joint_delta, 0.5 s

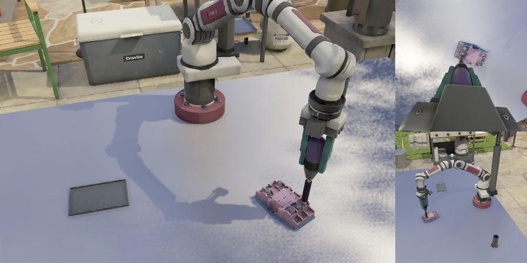R joints -13 51 56 -26 88 41, 514 116 163, -1 0 -100, -80 -59 1, 34. Camera 1089 -298 744, -78 21 -59, 27 96 -1

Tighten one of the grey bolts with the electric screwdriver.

R500499507504492504490
